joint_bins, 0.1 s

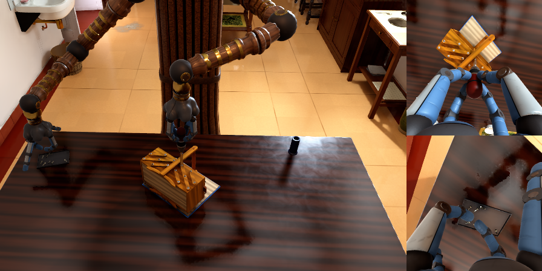R joints 92 46 -85 82 42 -88 -88, 508 -701 812, -1 -8 -100, 22 97 -8, 10, tips 0 -15 163, 144 0 159, 0 15 163, -146 0 158. L joints 20 94 -102 89 94 -76 29, 712 -17 1095, 1 -3 -100, -78 63 -3, 28, tips 0 23 177, 22 0 177, 1 -24 178, -24 0 178. Torso joints 466. Base. Camera 1720 48 1982, -75 2 -66, 1 100 2

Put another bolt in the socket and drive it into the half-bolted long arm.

128 128 128 128 128 128 128 13 128 128 128 128 128 128 128 128 128 128 128 128 128 128 128 128 128 128 128 16 128 128 129 128 128 128 128 128 128 128 128 128 128 128 128 128
